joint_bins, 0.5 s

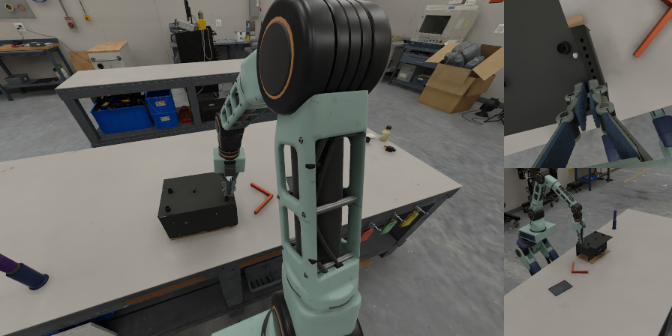R joints 8 18 12 113 0 45 12, 480 35 174, 7 7 -99, -16 -98 -8, 6. Torso joints 305. Base. Camera 0 108 691, 72 -25 -65, -32 -95 0

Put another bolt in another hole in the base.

128 127 128 128 128 128 128 39 128 128 128 128
